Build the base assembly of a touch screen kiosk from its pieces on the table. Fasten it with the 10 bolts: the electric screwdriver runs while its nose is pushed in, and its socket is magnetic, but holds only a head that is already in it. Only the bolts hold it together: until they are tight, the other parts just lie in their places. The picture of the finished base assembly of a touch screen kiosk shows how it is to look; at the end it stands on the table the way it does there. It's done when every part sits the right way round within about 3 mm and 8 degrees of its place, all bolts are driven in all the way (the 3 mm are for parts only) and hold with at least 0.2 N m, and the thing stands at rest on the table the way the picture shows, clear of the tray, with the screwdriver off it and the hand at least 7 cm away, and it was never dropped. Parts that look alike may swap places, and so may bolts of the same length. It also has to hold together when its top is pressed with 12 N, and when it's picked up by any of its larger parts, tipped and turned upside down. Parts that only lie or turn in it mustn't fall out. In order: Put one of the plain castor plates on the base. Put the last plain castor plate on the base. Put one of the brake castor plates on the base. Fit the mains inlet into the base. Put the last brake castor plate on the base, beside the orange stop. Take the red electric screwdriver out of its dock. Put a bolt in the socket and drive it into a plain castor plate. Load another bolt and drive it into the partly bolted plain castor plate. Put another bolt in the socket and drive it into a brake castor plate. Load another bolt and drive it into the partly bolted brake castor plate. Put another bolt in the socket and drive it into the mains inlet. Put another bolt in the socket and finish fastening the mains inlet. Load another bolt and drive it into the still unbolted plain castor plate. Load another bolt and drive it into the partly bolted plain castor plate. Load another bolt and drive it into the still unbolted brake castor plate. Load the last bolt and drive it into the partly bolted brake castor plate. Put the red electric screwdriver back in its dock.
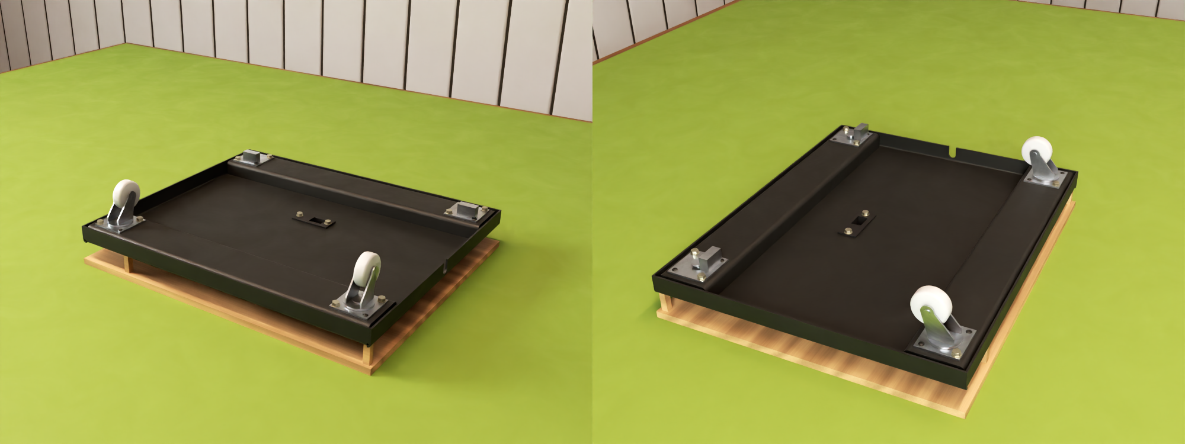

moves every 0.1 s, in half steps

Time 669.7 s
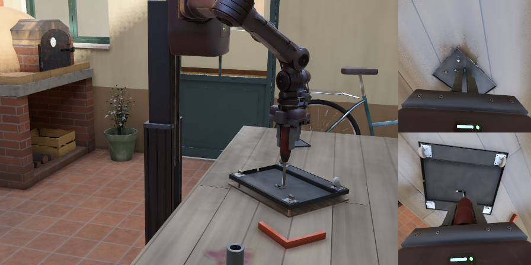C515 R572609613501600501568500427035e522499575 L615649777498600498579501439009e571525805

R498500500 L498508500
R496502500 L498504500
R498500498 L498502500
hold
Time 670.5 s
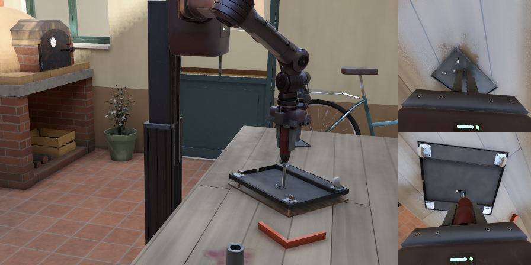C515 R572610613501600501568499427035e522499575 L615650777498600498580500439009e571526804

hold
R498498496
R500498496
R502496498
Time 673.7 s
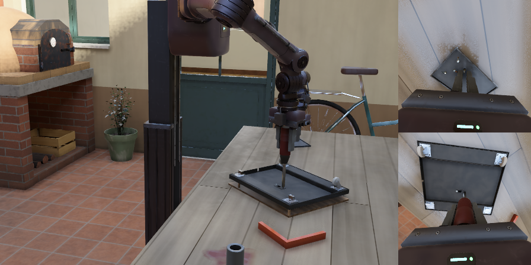C515 R572611613501600501568500426035e522500575 L615650777498600498579500439009e571526804

R498504500 L498502502500500500503
R498506500 L498502502500500500503
R498508500 L500502500500500498495
R498510500
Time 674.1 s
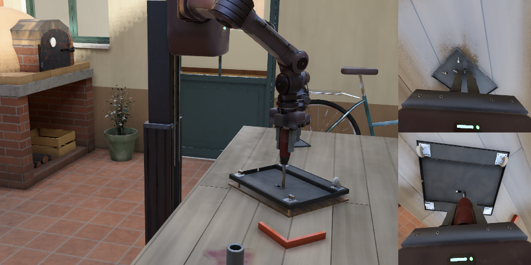C515 R572612613501600501568500426035e522500575 L614650777499600498579500439012e571526805

hold
hold
hold
L500502498498500500495
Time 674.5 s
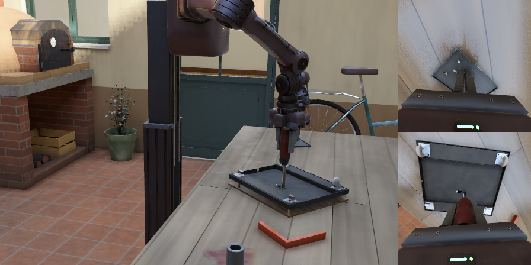C515 R572612613501600501568500426035e523500575 L614650777499600498580500439004e571526805

R496506498
L500502498500500500500
R498506500
R498506500
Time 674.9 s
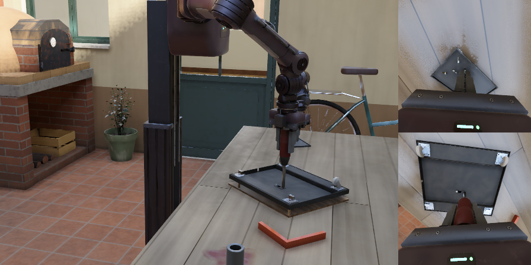C515 R572612613501600501568500426035e523500575 L615650777499600498580500440002e571526804

hold
hold
hold
hold
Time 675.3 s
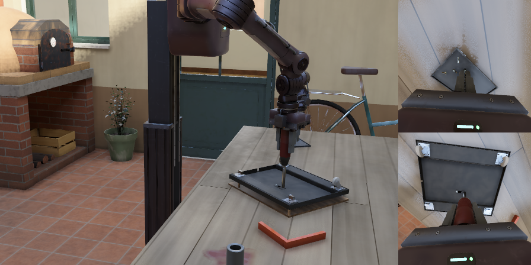C515 R572612613501600501568500426035e523500575 L615650777499600498580500440002e571526804

R498506500
hold
R498506500
hold
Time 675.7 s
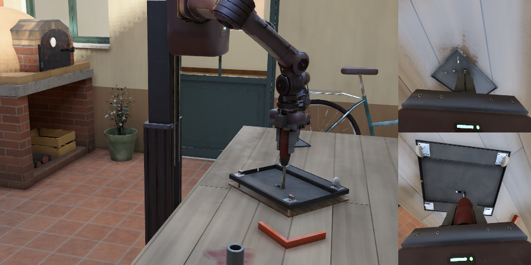C515 R572612613501600501568500426035e523500575 L615650777499600498580500440002e571526804

hold
hold
R498506498
hold
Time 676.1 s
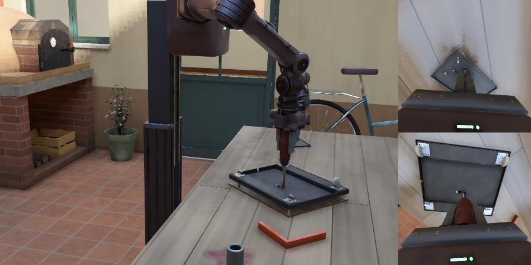C515 R572612613501600501568500427035e523501575 L615650777499600498580500440002e571526804

R498506500
R498508500
hold
hold
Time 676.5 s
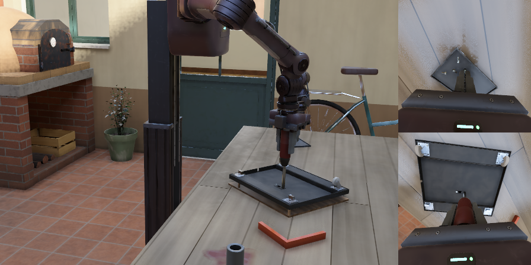C515 R572613613501600500568500426035e523501575 L615650777499600498580500440002e571526804

hold
hold
hold
R498506498
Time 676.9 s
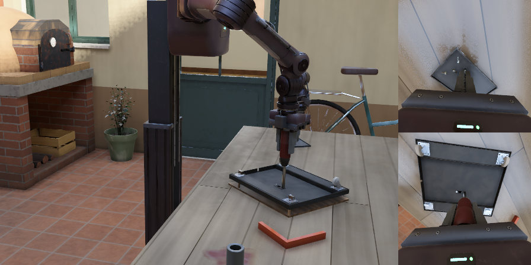C515 R572613613501600500569500427035e524501575 L615650777499600498580500440002e571526805

hold
hold
hold
hold
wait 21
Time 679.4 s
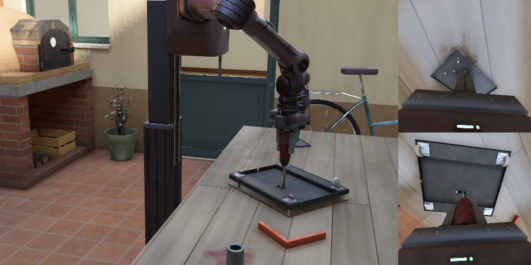C515 R572613613501600501568500427035e523501575 L615650777499600498580500440002e571526804

hold
hold
hold
hold
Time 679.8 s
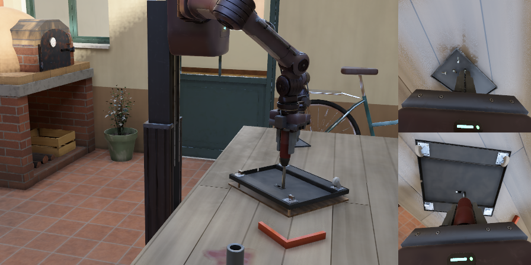C515 R572613613501600501568500426035e523501575 L615650777499600498580500440002e571526804

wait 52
L498500500
R498502498 L498496500
R498498498 L498490498
R498492498 L497478492500504498500
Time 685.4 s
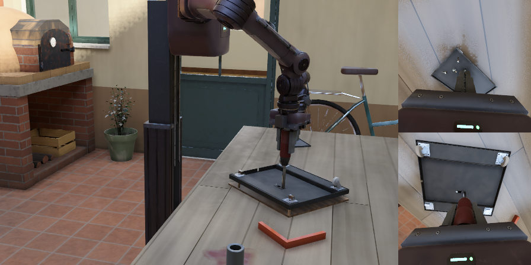C515 R572612613500600501568500426035e523501575 L615649777499600498579500439002e571525805

R498484500 L492470481501512494500
R499470506500500500500 L485468465499524486500
R505456516502500502500 L478472450500534480500
R509450533506500504500 L471482433498546476500
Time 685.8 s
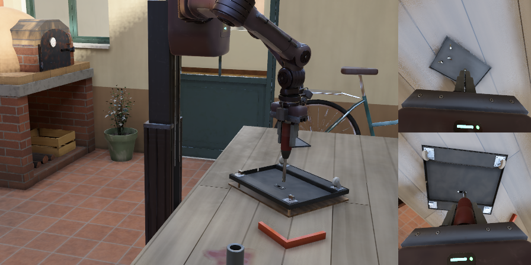C515 R573606615499600502568502426035e522499575 L611643767510599497564491424002e568521810

R516448550510500505500 L467492419498554472500
R523452564511500507500e543482520 L467494415499558468500
R526458574513500511500 L465494413499558466500
R531466581515500511500 L465496411497558466500
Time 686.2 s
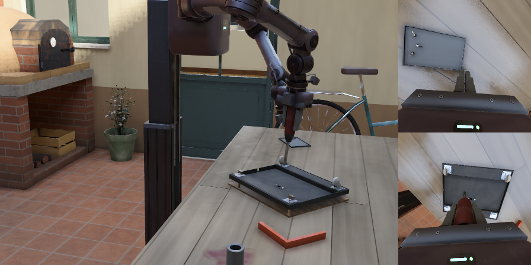C515 R578596630493599511567513427035e531495579 L604641748530595488522480404002e566522811

R531474585517500511500 L462500408497560468500e509522487
R533480589519500512500e559504541 L462498406499560468500
R532488591517500511500 L462496404499558466500
R535490589517500509500 L460496406499558468500
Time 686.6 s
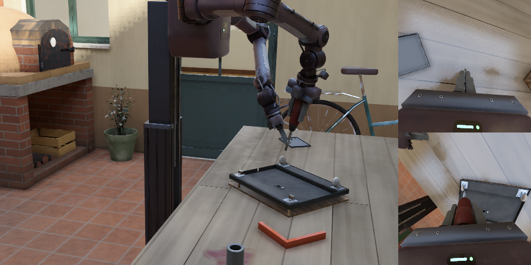C515 R586593650484596524565529430035e543497588 L596641728543585470474480406002e568528807

R533492587517500509500 L460492406499560468500e517532459
R531504587517500511500 L458492404499560466500
R531516585517500509500 L456492406497558466500
R524524576515500507500 L459494418498552472500
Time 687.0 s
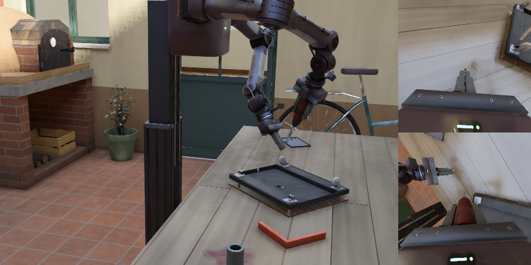C515 R594595669476590536562543435035e555502600 L587639707545574450432491427002e571536798

R517526566511500507500 L465494433500546476500
R506528551508500505500 L476496452500534482500e500518482
R499524536506500502500 L485496469499520488500
R496516520 L489496485499510494500
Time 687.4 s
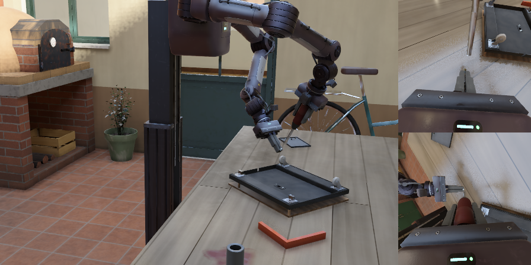C515 R595601680472587541561549437035e560508609 L583639698541569440417500444002e572540794

R495508508
R496504500
hold
R498496498502500500500
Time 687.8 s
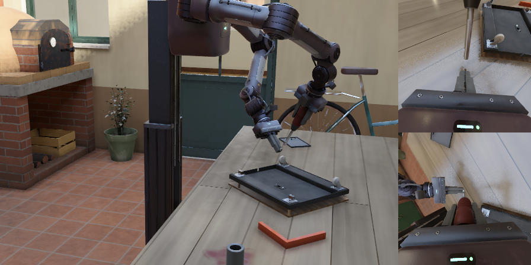C515 R595602680473587541561549437035e560509610 L583639698541568440417500444002e572540793

hold
hold
hold
R496498500
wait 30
R496498500
R494504503
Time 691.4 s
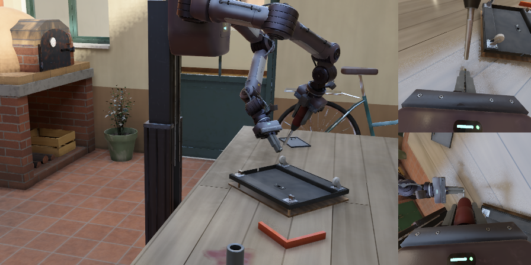C515 R595602680472587541561549437035e560509609 L583639698541568440417500444002e572540793

R491510507
R489512509
R487512509
R489510507
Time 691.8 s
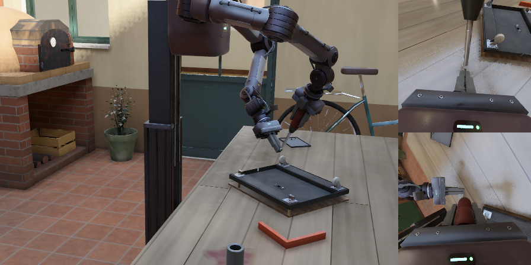C515 R593606682472587542561549437035e560512610 L583639698541568440417500444002e572540793

R494504503
R496502502
R498502500
hold
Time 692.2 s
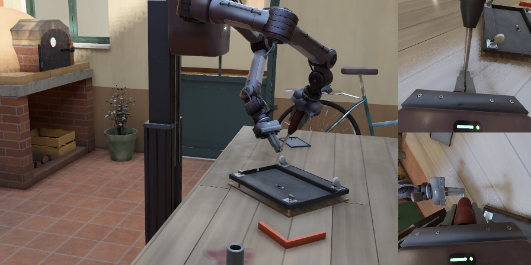C515 R593607683472587541561549437035e560513611 L583639698541568440417500444002e572540793

R498500500
R498498502
R496496502
R494496499
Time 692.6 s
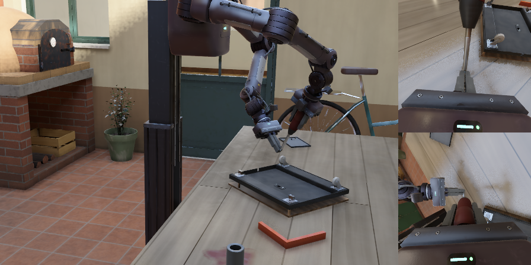C515 R593607683472587541561549437035e560513611 L583639698541569440417500444002e572540793

R492498497
R494500496
R496500496
R500500496
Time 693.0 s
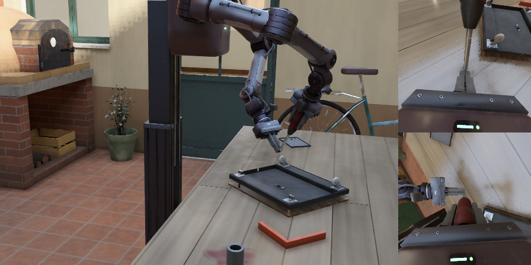C515 R592607683473587542560549438035e560513610 L583639698541569440417500444002e572540793

R502500500
R500496504
R496494504
R492494501
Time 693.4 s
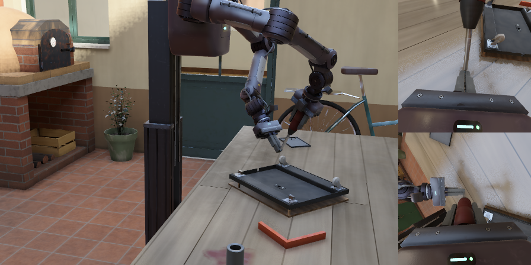C515 R593607683472587541561549437035e560513611 L583639698541569440417500444002e572540793

R490496497
R493500493e500496498
R495502492
R498500496
